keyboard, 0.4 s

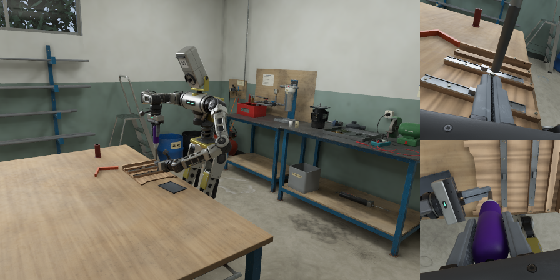R -320 426 1766, -1 100 -1, -71 0 70, 33. L -314 610 1760, -70 17 70, 71 0 71, 2. Base. Camera 708, 1 25 97, 100 -3 0

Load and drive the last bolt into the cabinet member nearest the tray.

R> f5 s1 x10 L> r1 x1
